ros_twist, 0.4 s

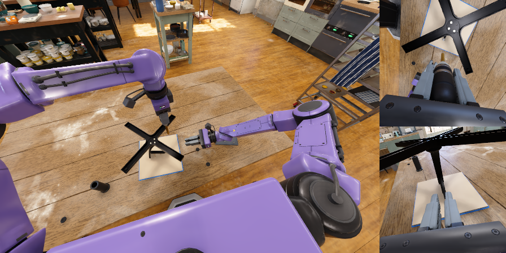R 429 -92 127, 17 95 -27, 98 -18 0, 13. L 445 -3 357, 0 0 -100, 99 15 0, 35. Base. Camera 119 -19 751, 54 -15 -83, -27 -96 0

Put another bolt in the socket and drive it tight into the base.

right_twist: {linear: {x: 0.000, y: 0.000, z: 0.000}, angular: {x: 0.00, y: 0.00, z: 0.00}}
right_gripper: {position: 0.013}
left_twist: {linear: {x: 0.022, y: 0.136, z: 0.001}, angular: {x: 0.01, y: -0.01, z: 0.67}}
left_gripper: {position: 0.025}
cmd_vel: {linear: {x: 0.000, y: 0.000}, angular: {z: 0.000}}
